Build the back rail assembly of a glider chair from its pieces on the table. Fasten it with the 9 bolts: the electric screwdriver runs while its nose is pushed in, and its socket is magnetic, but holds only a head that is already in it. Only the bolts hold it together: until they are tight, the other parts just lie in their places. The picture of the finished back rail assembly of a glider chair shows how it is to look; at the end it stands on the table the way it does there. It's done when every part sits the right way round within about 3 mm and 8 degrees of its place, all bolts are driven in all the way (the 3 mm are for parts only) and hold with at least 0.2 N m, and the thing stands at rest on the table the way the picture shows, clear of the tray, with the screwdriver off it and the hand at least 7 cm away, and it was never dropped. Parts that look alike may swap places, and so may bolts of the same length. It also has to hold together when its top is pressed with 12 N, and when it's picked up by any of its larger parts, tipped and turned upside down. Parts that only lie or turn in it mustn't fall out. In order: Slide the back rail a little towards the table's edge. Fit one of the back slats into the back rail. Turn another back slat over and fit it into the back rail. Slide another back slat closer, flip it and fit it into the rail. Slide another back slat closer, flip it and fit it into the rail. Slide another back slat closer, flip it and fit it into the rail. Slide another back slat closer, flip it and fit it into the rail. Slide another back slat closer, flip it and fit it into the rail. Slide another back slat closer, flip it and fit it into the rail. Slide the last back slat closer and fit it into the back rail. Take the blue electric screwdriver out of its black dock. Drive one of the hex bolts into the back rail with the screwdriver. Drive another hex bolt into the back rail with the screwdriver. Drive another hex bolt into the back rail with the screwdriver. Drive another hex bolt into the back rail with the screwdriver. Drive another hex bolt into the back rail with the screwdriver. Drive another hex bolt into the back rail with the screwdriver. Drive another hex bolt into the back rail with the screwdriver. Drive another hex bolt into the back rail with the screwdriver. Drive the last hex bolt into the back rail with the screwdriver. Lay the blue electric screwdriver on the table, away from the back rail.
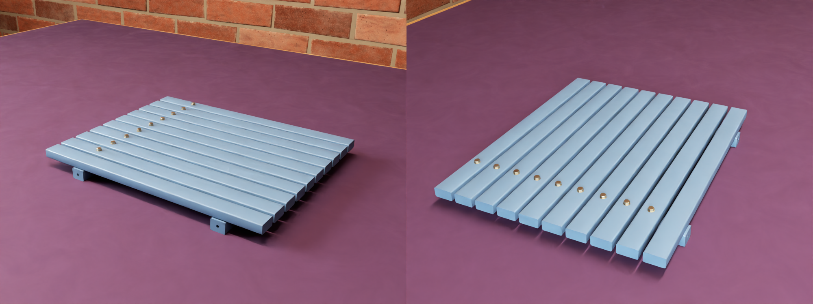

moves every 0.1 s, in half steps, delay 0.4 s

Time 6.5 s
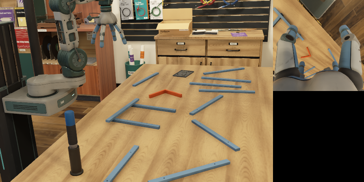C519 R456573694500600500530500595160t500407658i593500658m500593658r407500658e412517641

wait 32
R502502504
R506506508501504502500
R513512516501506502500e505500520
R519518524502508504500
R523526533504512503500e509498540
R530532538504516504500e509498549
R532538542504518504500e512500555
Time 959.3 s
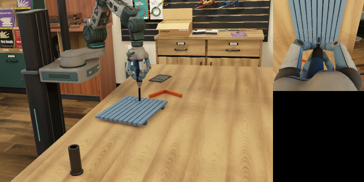C519 R495614658500600499468501595024t500478655i520500655m500521655r479500655e457516710

Rt499520489m494468479
Rt499520489m494468479
R499508503t499520489m494468479
Rt499520489m494468479
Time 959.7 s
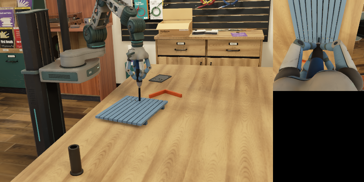C519 R496614658500600499468501595024t500478655i520500655m500521655r479500655e457516710

Rt499520489m494468479
Rt499520489m494468479
R501508502t499520489m494468479
Rt499520489m494468479
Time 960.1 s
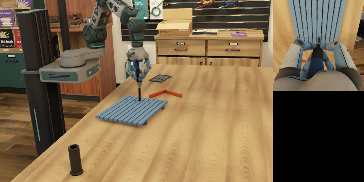C519 R495615658499600499468501595024t500478655i520500655m500521655r479500655e457516710

Rt499520489m494468479
Rt499520489m494468479
Rt499520489m494468479
Rt499520489m494468479
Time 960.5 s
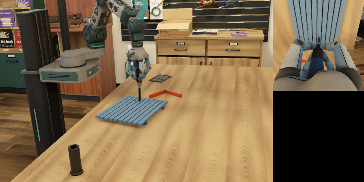C519 R496615658500600499468501595024t500478655i520500655m500521655r479500655e457516710

Rt499520489m494468479
Rt499520489m494468479
Rt499520489m494468479
Rt499520489m494468479
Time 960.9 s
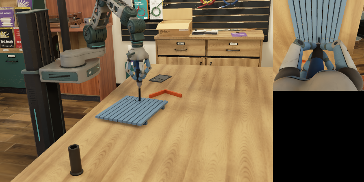C519 R496615658499600499468501595024t500478655i520500655m500521655r479500655e457516710

R500508500t499520490m494468480r533500478e512454467
Rt499520489m494469480
Rt499520489m494468479r535500476
Rt499520489m494469480
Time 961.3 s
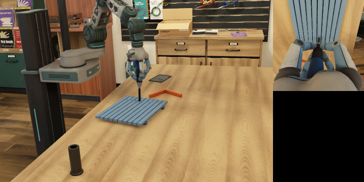C519 R496615658499600499468501595024t500478655i520500655m500521655r479500655e457516710

Rt499520489m494469480r533500478
Rt499520489m494468480
Rt499520489m494468479
Rt499520489m494469480r534500477
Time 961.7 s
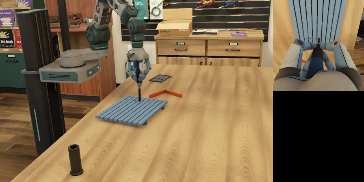C519 R495615657499600499468500595024t500478655i520500655m500521655r479500655e459510706

R501508502t499520489m494469480
Rt499520489m494469480
Rt499520489m494469480
Rt499520489m494468480
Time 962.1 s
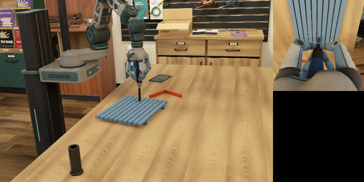C519 R495615658499600499468500595024t500478655i520500655m500521655r479500655e459510706

Rt499520489m494468480
Rt499520489m494469480
Rt499520489m494469480e501490485
Rt499520489m494469480
Rt499520489m494468480
R502506514493500504500t499520489m494469480
R508506531479500507500t499520489m494469480
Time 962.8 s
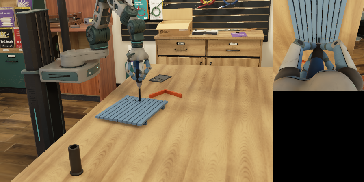C519 R495615658500600499468501595024t500478655i520500655m500521655r479500655e459510706

R512508542471500509500t499520489m494469480
R512508544468500510500t499520489m494468480
R511506534473500509500t499520489m494468480
R507504523483500506500t499520489m494468480
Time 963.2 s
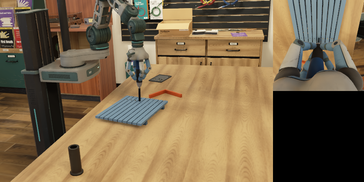C519 R496615659498600495469504595024t500478655i520500655m500521655r479500655e459508705

R504500513490500503500t499520489m494468480
R503500510495500504500t499520489m494468479r534500476
R502498508497500503500t499520489m494468480r535500476
R501494504t499520489m494468479
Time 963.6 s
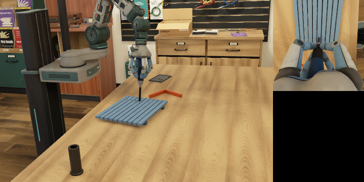C519 R498615666493597476468521592024t500478655i520500655m500521655r479500655e460508718

R503490501t499520489m494468479
R502488499t499520489m494468479
R501480502t499520489m494468479
R499472503t499520489m494468479r534500477
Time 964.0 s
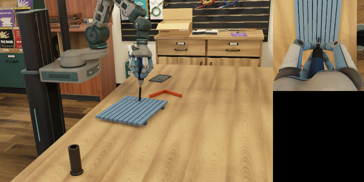C519 R498615667490596472467523591025t500478655i520500655m500521655r479500655e461508721

R502476506499506498500t499520489m494468479
R506482511499512496500t499520489m494468479
R509484522500520494500t499520489m494468479
R510482530499528492500t499520489m494468479
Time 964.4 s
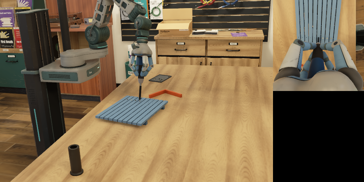C519 R498613667491596472467524591025t500478655i520500655m500521655r479500655e460508721

R513476540500538487500t499520489m494468479
R516472549499548485500t499520489m494468479
R521470558499556484500t499520489m494468479
R525474565501562483500t499520489m494468479r535500476
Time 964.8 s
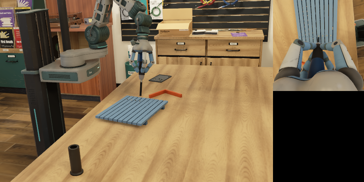C519 R500609671491596473478525594025t500478655i520500655m500521655r479500655e458507724

R526478567500566481500t499520489m494468479
R525482570500568481500t499520489m494468479
R527482571503570482500t499520489m494468479r534500477
R527484571503570482500t499520489m494468479
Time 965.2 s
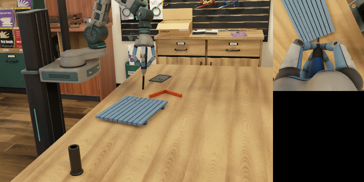C519 R503603682492596475516526595025t500478655i520500655m500521655r479500655e456506730

R527486569501568483500t499520489m494468479e500508532
R525490570501568485500t499520489m494468479r535500476
R525492572503570484500t499520489m494468479
R527494569503570484500t499520489m494468479
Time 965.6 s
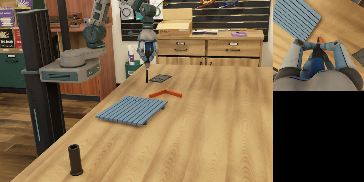C519 R509599697494598479563520575025t500478655i520500655m500521655r479500655e454506736

R527494569502570487500t499520489m494468479r534500477
R525494572502570487500t499520489m494468479
R527498571502570487500t499520489m494468479
R527502569505570488500t499520489m494468479r535500476
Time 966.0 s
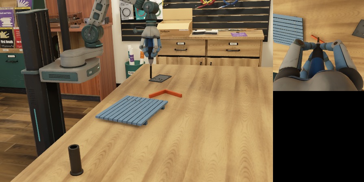C519 R515598712495598483593511534025t500478655i520500655m500521655r479500655e454507742

R527504569505570488500t499520489m494468479
R527504569503570489500t499520489m494468479
R527504571503570489500t499520489m494468479r534500477e511522528
R527506571503570491500t499520489m494468479
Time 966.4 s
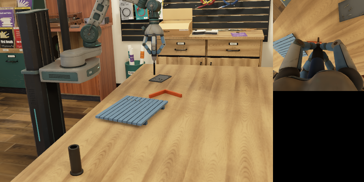C519 R520597727496599486599502484025t500478655i520500655m500521655r479500655e456509747

R527510569503570491500t499520489m494468479
R528512567503570491500t499520489m494468479r535500476
R526514567506570492500t499520489m494468479
R525516570506570492500t499520489m494468479
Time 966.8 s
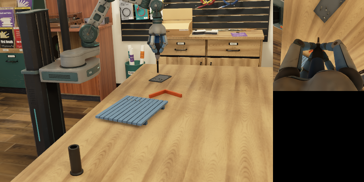C519 R526599742497599489578495438025t500478655i520500655m500521655r479500655e459513752

R526518567504570492500t499520489m494468479r534500477
R526520567504570494500t499520489m494468479
R525524563504564494500t499520489m494468479
R520526556505558496500t499520489m494468479r535500476
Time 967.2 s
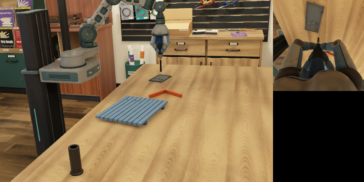C519 R532602757498600493537494407025t500478655i520500655m500521655r479500655e463518758

R517524547505550496500t499520489m494468479
R516522537503542497500t499520489m494468479
R514516529503532497500t499520489m494468479r534500477e511524513
R510512524504524499500t499520489m494468479
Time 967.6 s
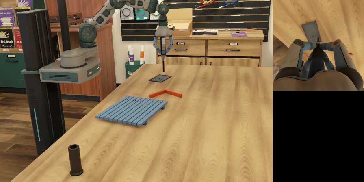C519 R537607771499600496489495401025t500478655i520500655m500521655r479500655e468524763

R506508517502518499500t499520489i473500483m494468479
R504506511502512499500t499520489m494468479
R502502508501508497500t499520489m494468479
R502500506501506497500t499520489m494468479
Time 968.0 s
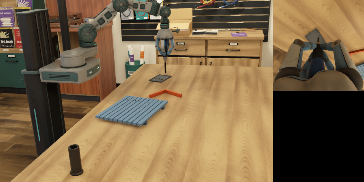C519 R540612779499600498461498408025t500478655i520500655m500521655r479500655e471529766

R501500502t499520489m494468479
Rt499520489m494468479
Rt499520489m494468479
Rt499520489m494468479
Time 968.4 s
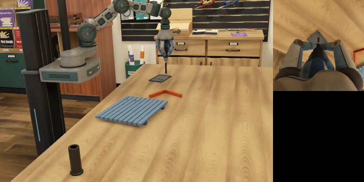C519 R541613781500600499454499411025t500478655i520500655m500521655r479500655e472531767

Rt499520489m494468479
Rt499520489m494468479
Rt499520489m494468479
Rt499520489m494468479
Rt499520489m494468479
Rt499520489m494468479
Rt499520489m494468479
Rt499520489m494468479
Rt499520489m494468479
Rt499520489m494468479
Rt499520489m494468479
Rt499520489m494468479
Rt499520489m494468479
Rt499520489m494468479
Rt499520489m494468479
Rt499520489m494468479
Rt499520489m494468479
Rt499520489m494468479
Rt499520489m494468479
Rt499520489m494468479
Rt499520489m494468479
Rt499520489m494468479
Rt499520489m494468479
Rt499520489m494468479
Rt499520489m494468479
Rt499520489m494468479
Rt499520489m494468479
Rt499520489m494468479
Rt499520489m494468479
R501498502t499520489m494468479
R508504504t499520489m494468479
R514510504501500502500t499520489m494468479
R518514505t499520489m494468479
R518514505t499520489m494468479
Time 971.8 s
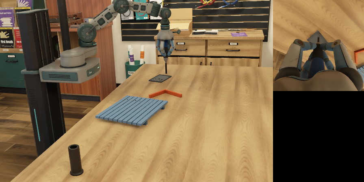C519 R541613781500600499453499412025t500478655i520500655m500521655r479500655e472532767

R511510503t499520489m494468479
R505506503t499520489m494468479
R502504499t499520489m494468479
R500504500t499520489m494468479
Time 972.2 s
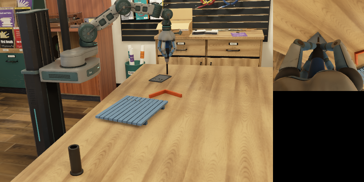C519 R544616782499600499453499412025t500478655i520500655m500521655r479500655e475534767

R500504500t499520489m494468479
R498504501500498500500t499520489m494468479
R496502501500482500500t499520489m494468479
R492502502500464500500t499520489m494468479
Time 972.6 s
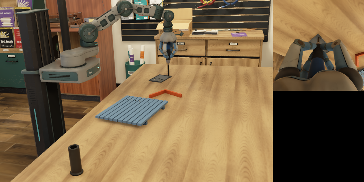C519 R545618783499600499453499412025t500478655i520500655m500521655r479500655e477536767

R491502505500452500500t499520489m494468479
R489502506500446500500t499520489m494468479
R487500506500440500500t499520489m494468479
R487500506501436502500t499520489m494468479
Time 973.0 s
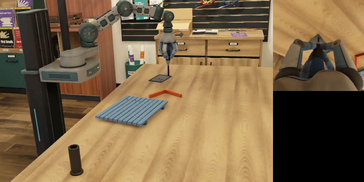C519 R545619783500600499457499410025t500478655i520500655m500521655r479500655e477536767

R485500507501434502500t499520489m494468479e491498505
R485500505500432500500t499520489m494468479
R483502506500428500500t499520489m494468479
R485502505501426502500t499520489m494468479
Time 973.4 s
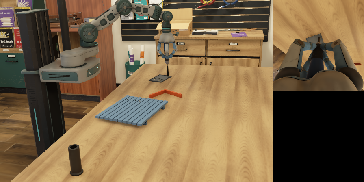C519 R543619784500600499495499400025t500478655i520500655m500521655r479500655e476534768

R485502507501424502500t499520489m494468479
R483500507500422500500t499520489m494468479
R483500506500422500500t499520489m494468479
R485500505499422503500t499520489m494468479r533500478
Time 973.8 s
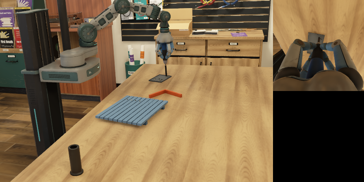C519 R540619786501600499544499410025t500478655i520500655m500521655r479500655e473532769

R485500505499422503500t499520489m494468479
R485500507501422502500t499520489m494468479r534500477e490496503
R485500505500422500500t499520489m494468479
R485502505500424500500t499520489m494468479r533500478
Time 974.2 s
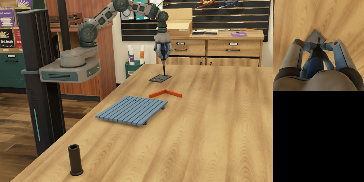C519 R537619787501600500585499447024t500478655i520500655m500521655r479500655e471529769

R485502505501428502500t499520489m494468479
R487500504501430502500t499520489m494468479
R487500504500432500500t499521489m494468479r532500479
R489500504498434501500t499520489m494468479r533500479
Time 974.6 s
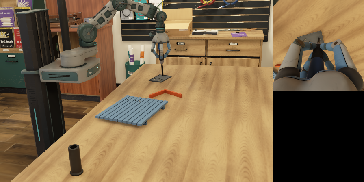C519 R534619788501600500600499502024t500478655i520500655m500521655r479500655e469527769

R490500503499440503500t499520489m494468479
R491500505501444502500t499520489m494468479r534500478
R491500505500448500500t499520489m494468479r533500478
R490500503500454500500t499520489m494468479r532500479
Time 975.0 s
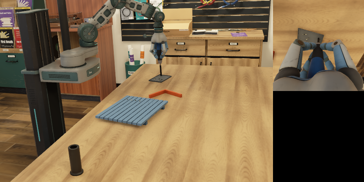C519 R531619789501600500586499551024t500478655i520500655m500521655r479500655e467524769

R494500502501472502500t499520489m494468479r533500479
Rt499521489m494468479r533500478
Rt499521489m494468479
Rt499521489m494468479
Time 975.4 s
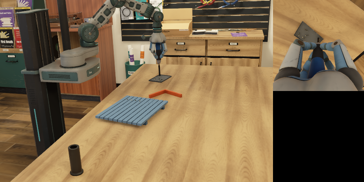C519 R529619790501600500557499582024t500478655i520500655m500521655r479500655e467523769

Rt499520489m494468479
Rt499520489m494468479
Rt499521489m494468479
Rt499521489m494468479
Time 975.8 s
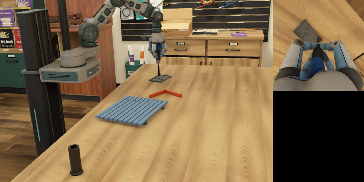C519 R528619790500600501546499589024t500478655i520500655m500521655r479500655e467522769

Rt499521489m494468479
R499500498500494500500t499521489m494468479
R499500498500480500500t499521489m494468479
R499500498500474500500t499521489m494468479e497504503
R499498498500484500500t499521488m494468479
R497492499t499521489m494468479
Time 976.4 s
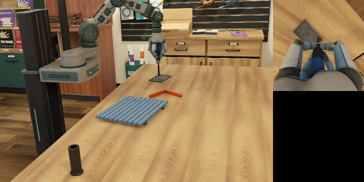C519 R528619790500600501546499589024t500478655i520500655m500521655r479500655e467522769

R500488500t499521489m494468479
R500486500500504500500t499521489m494468479
R500490500500510500500t499521489m494468479
R500494500500520500500t499521489m494468479
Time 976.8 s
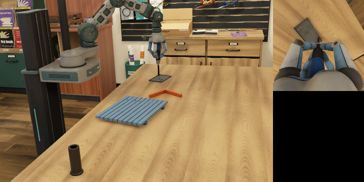C519 R528619790500600501534499594024t500478655i520500655m500521655r479500655e466523769

R500496500500532500500t499521489m494468479
R500496500500544500500t499521489m494468479
R500496500500554500500t499521489m494468479
R502498499500562500500t499521488m494468479
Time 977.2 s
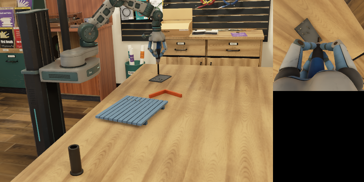C519 R528617790500600501539499592024t500478655i520500655m500521655r479500655e465522769

R501498497500566500500t499521488m494468479
R499496498500568500500t499521489m494468479
R500494500500570500500t499521489m494468479
R501494502500570500500t499521489m494468479
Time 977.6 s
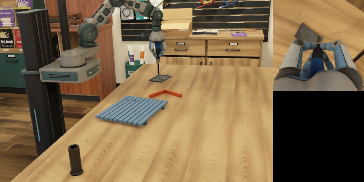C519 R528617790500600500568500574024t500478655i520500655m500521655r479500655e465522769

R502496499500570500500t499521488m494468479
R502496499500570500500t499521488m494468479e495508504
R500496500500570500500t499521489m494468479
R498496501500570500500t499521489m494468479
